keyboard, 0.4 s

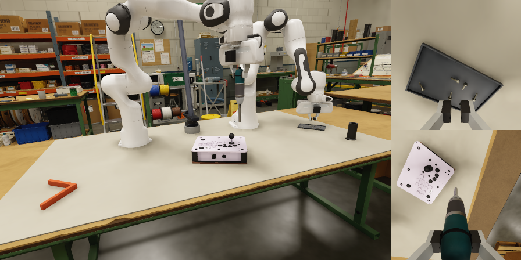R 159 42 811, 0 100 0, 48 -1 -88, 34. L 711 355 1308, -1 100 1, 100 1 -10, 12. Camera 1172, -2 29 96, 100 5 0

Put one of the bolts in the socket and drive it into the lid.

R> x34 L> d30 s20 e17
